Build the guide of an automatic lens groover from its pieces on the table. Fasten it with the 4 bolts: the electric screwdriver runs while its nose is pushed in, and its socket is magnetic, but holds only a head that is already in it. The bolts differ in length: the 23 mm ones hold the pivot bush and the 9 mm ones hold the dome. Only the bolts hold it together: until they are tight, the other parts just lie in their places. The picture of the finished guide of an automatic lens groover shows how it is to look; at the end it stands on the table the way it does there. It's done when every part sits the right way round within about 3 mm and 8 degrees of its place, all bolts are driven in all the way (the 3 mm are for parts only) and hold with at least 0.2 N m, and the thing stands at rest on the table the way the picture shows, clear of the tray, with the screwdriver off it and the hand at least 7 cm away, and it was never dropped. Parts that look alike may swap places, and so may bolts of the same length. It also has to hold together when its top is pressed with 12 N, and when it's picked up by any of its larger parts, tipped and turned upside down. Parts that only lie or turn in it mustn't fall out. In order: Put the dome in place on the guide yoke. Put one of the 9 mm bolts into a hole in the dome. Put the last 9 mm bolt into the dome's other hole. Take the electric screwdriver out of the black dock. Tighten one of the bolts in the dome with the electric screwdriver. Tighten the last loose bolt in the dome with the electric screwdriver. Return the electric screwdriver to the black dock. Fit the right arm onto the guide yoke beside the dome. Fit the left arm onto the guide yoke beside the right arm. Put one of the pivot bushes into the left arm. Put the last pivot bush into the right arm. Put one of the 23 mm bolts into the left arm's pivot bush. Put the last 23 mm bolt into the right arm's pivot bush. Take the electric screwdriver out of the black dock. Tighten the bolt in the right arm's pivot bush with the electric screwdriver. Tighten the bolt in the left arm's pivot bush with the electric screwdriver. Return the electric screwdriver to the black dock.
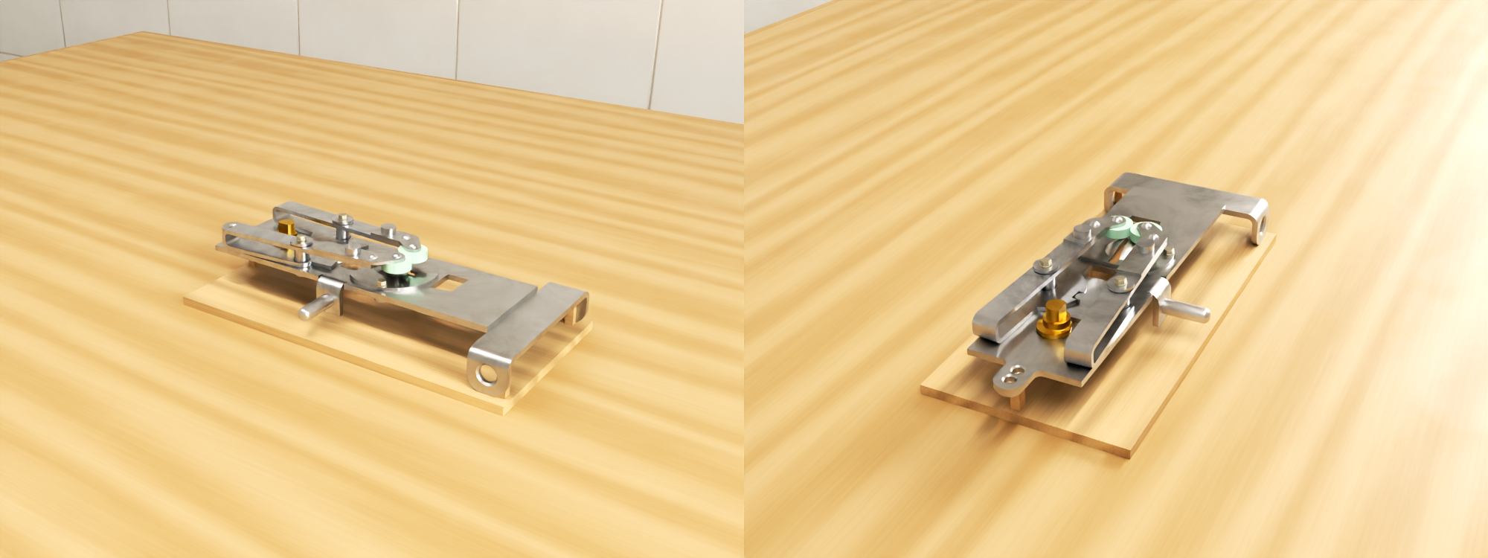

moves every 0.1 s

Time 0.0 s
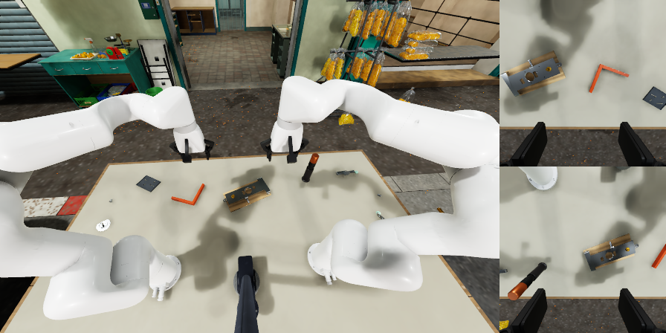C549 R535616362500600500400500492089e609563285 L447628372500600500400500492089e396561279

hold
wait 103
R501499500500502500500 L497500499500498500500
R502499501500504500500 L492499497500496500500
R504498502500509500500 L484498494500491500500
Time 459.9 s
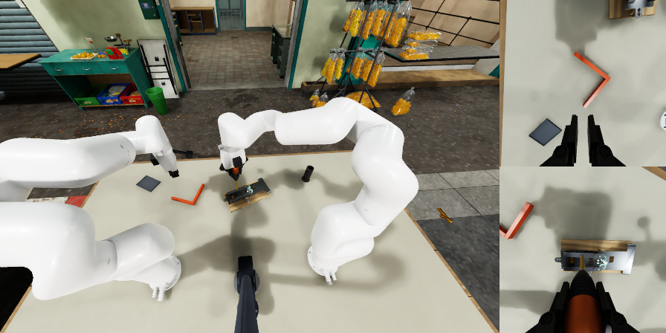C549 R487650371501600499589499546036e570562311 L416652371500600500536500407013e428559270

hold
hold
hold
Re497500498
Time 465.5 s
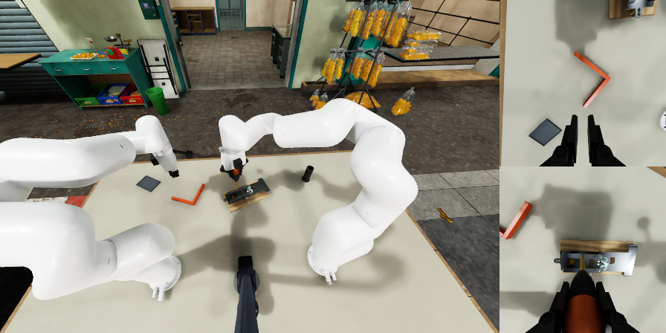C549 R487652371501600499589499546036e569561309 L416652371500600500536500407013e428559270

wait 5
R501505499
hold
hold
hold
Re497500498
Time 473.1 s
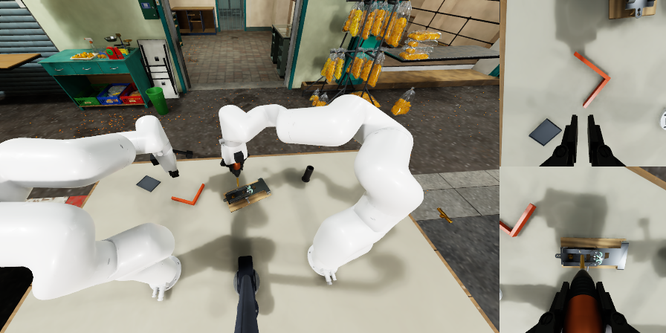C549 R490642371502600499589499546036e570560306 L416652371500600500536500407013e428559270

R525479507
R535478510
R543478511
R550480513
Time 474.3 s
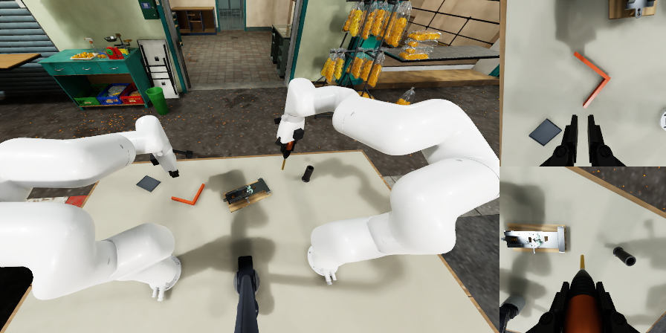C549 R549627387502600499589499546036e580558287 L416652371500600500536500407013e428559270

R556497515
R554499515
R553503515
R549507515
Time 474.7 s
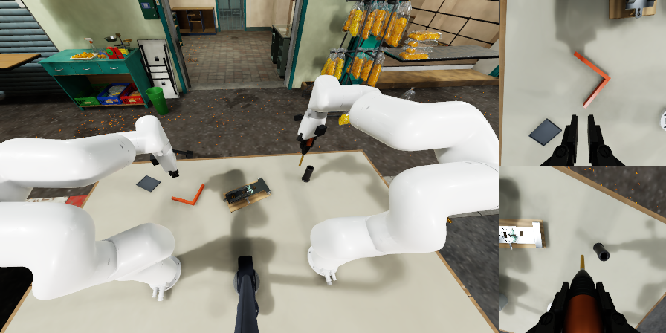C549 R572628394501600499589499546036e582558288 L416652371500600500536500407013e428559270

R544511513
R536517511500500499500
R528522508
R518526505
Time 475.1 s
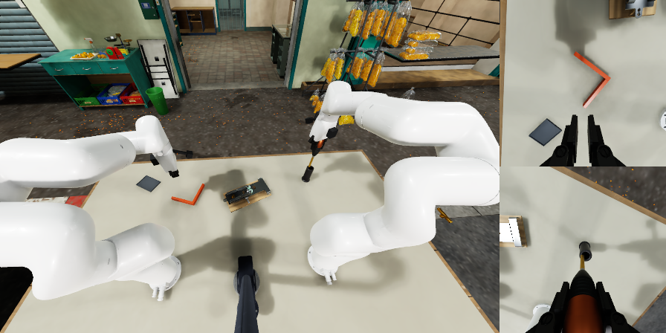C549 R585634398502600498589499546036e583558293 L416652371500600500536500407013e428559270

R510529503
R502531501
R499533500
R499531499
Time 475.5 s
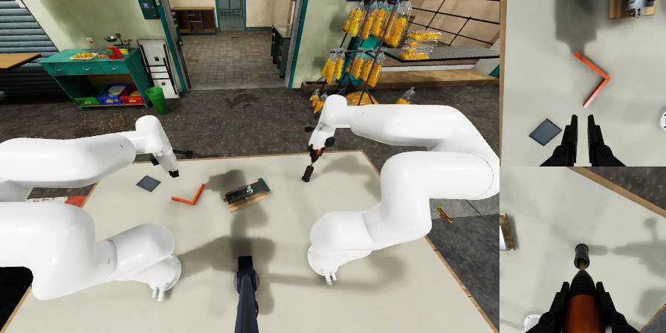C549 R587649399502600498589499545036e583558296 L416652371500600500536500407013e428559270

R499530499
R500528499
R500523499
R501516499
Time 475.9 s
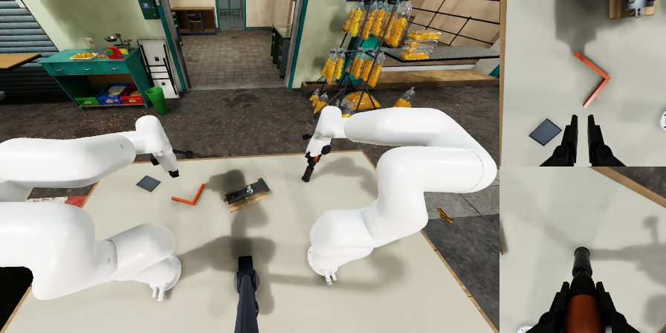C549 R587660398502600498589499546036e583558300 L415652371500600500536500407013e428559270

R501511499
R500505500
R500502499500500500520
R500501499
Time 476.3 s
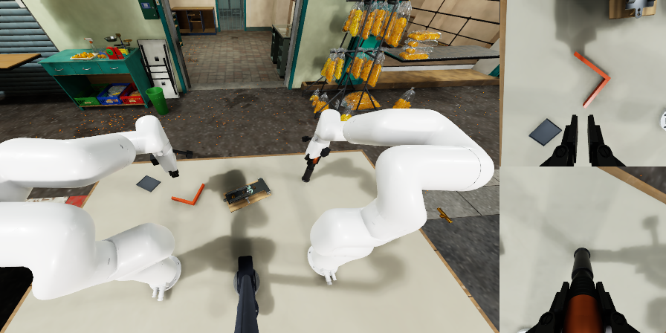C549 R587662398502600499589499546036e583559301 L415652371500600500536500407013e428559270

hold
hold
hold
hold
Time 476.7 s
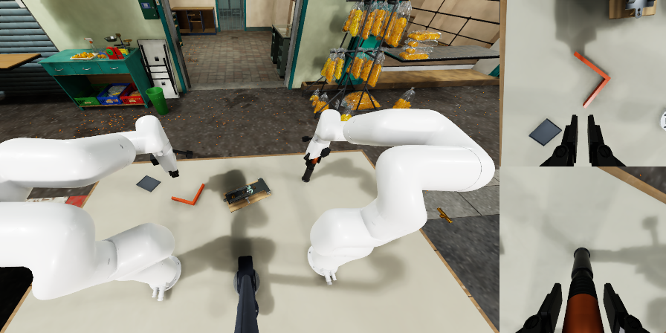C549 R588662398502600499589499545056e583559301 L416652371500600500536500407013e428559270

hold
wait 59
R500498500
R500494501
R500487501
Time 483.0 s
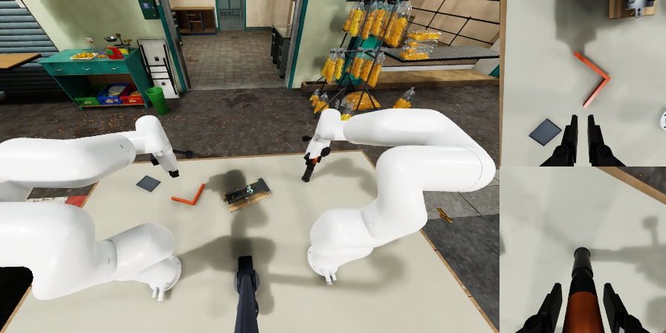C549 R588662398502600499589499546056e583559301 L416652371500600500536500407013e428559270

R500481501
R500474501
R500470500
R500469500
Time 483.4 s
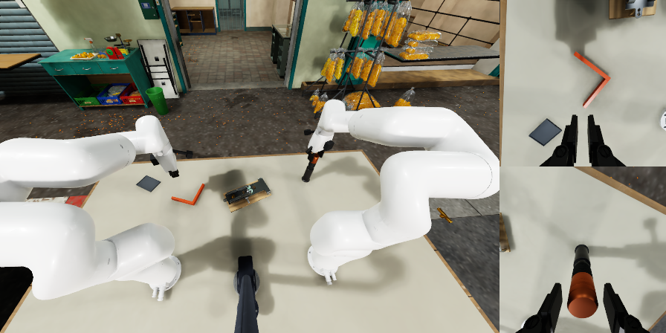C549 R588650398502600499589498546056e583558297 L415652371500600500536500407013e428559270

R500472500
R500478500
R500485500
R500491500
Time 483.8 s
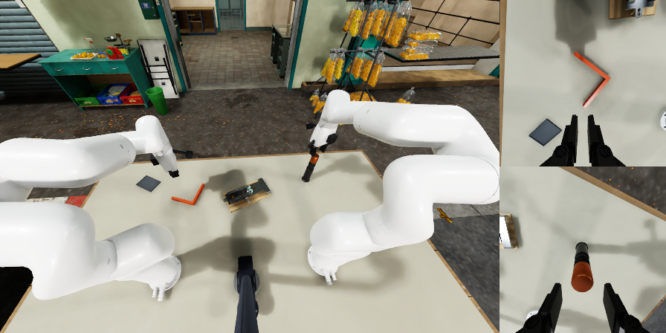C549 R588642398502600499589499546056e583558294 L416652371500600500536500407013e428559270

hold
hold
hold
hold
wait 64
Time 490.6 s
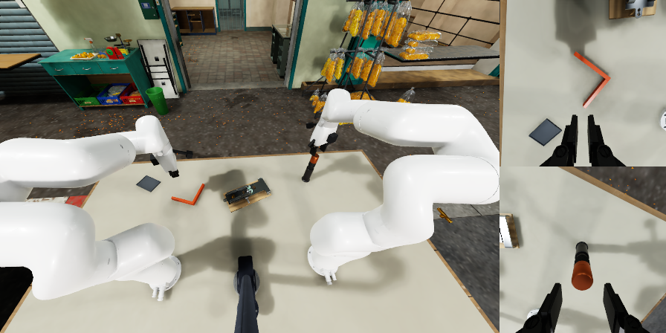C549 R588641398502600499589499546056e583558294 L416652371500600500536500407013e428559270

L502500500500499500504
L507499500
L514498500500500500505
L522497500501500500500
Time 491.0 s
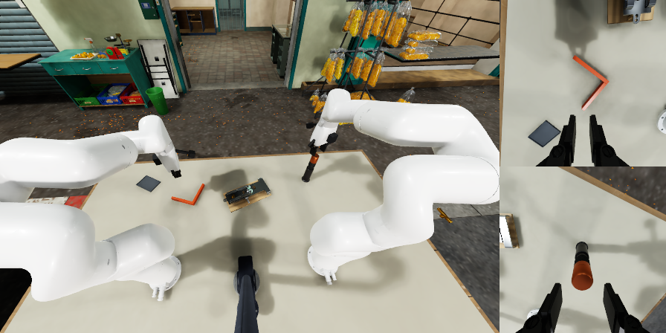C549 R588641398502600499589499546056e583558294 L419652371500600500536500407018e428559270

L531497500500499500508
L541497499500499500500
L546497499500499500513
L553498500500499500500
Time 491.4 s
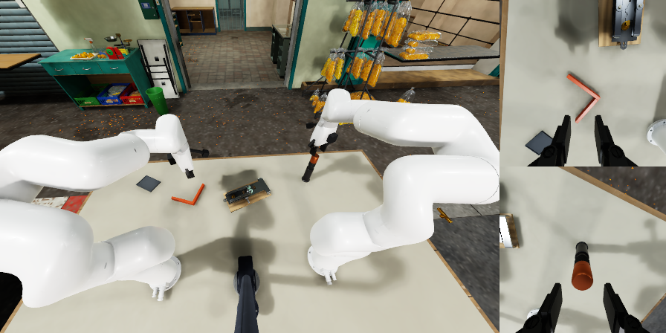C549 R588641398502600499589499546056e583558294 L436651371500600500538501407037e429559268

L556501500500499500516
L558505499500499500500
L557507499500499500516
L556511500500498500500
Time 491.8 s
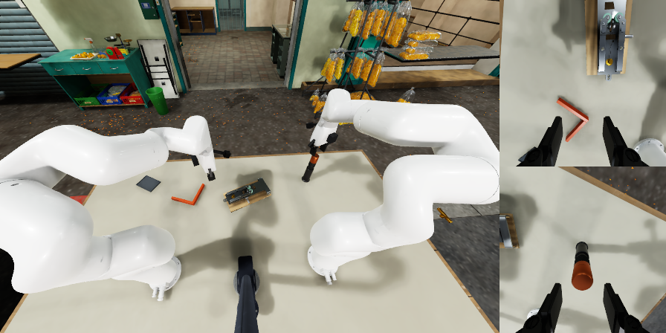C549 R588641398502600499589499546056e583558294 L457652371499600500539500408054e428559274

L555513501500498499510
L555516502
L554518502501499500504
L551522500501499500500
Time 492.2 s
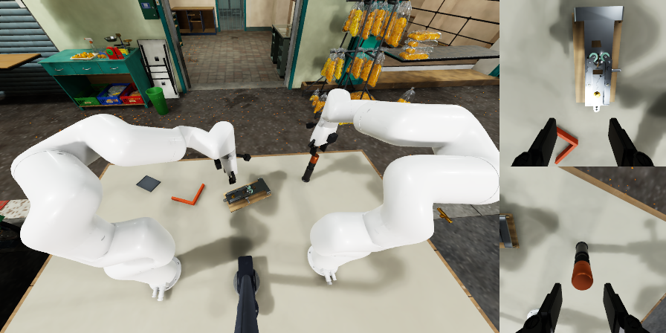C549 R588641398502600499589499546056e583558294 L483660372499600500542500409067e425559289

L547526499
L540530500500499499500e496515549
L532530499
L523530499501499500500
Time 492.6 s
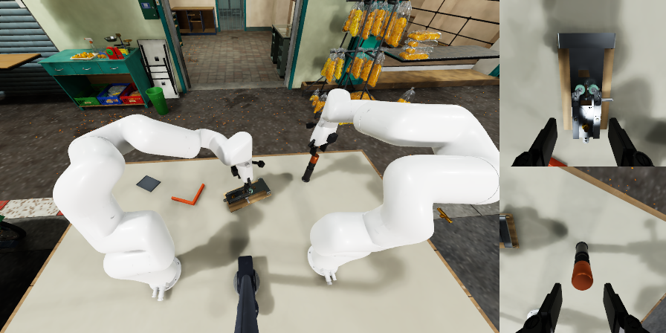C549 R588641398502600499589499546056e583558294 L497670371500600499543499410068e424565309

L517527499
L508523501
L502517501
L500511501
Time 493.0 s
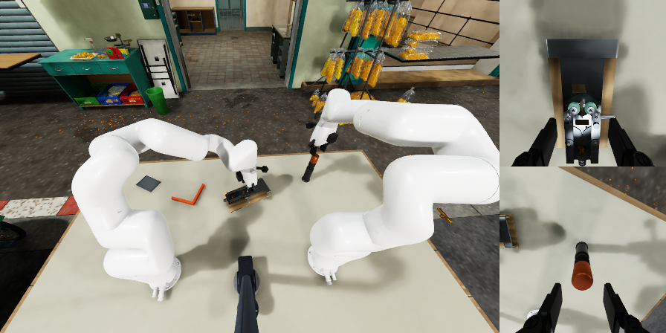C549 R588641398502600499589499546056e583558294 L502680371499600500543500410068e426569316

L499507501
hold
L500501499
hold
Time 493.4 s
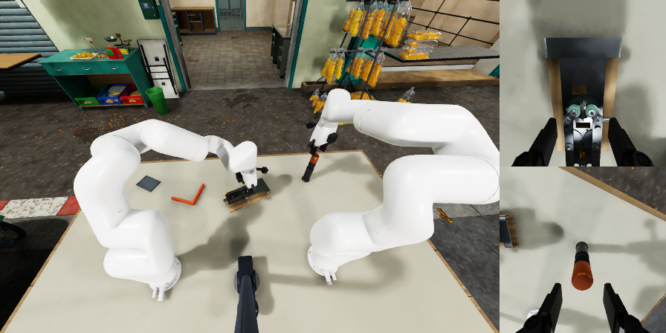C549 R588641398502600499589499546056e583558294 L502682372499600500543501410068e426570317

hold
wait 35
L500502500
L500504500
L500508500
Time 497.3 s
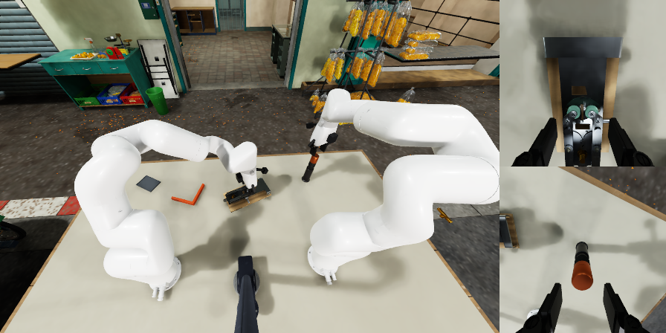C549 R588641398502600499589499546056e583558294 L502683371500600500543501410068e426570318

L500509500
L499507500499499499500
L499504500
L499503500
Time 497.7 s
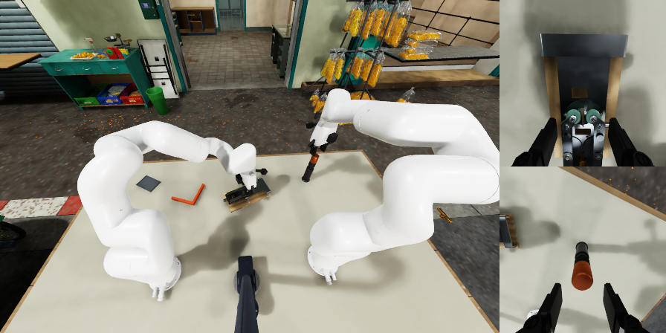C549 R588641398502600499589499546056e583558294 L501685372500600500544500410067e426571319

hold
hold
L500500500500500500493
hold
hold
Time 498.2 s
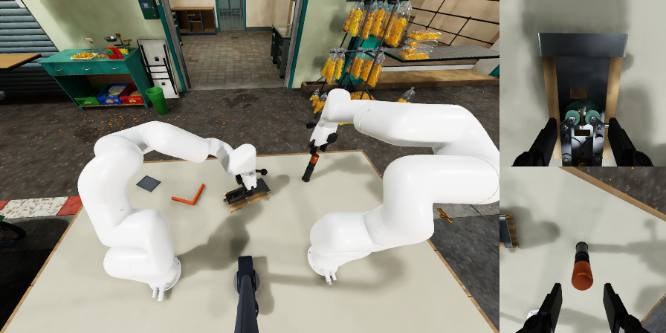C549 R588641398502600499589499546056e583558294 L501686371500600500544499410064e426571319

hold
L500500500500500500496
hold
L500500500500500500496
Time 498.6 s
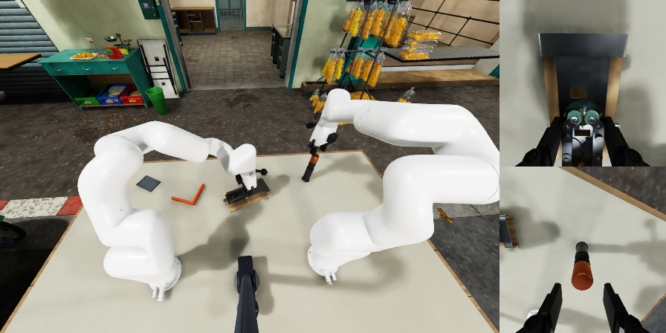C549 R588641398502600499589499546056e583558294 L501685371500600500544499410057e427571319

hold
hold
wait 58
L500500500500500500512
hold
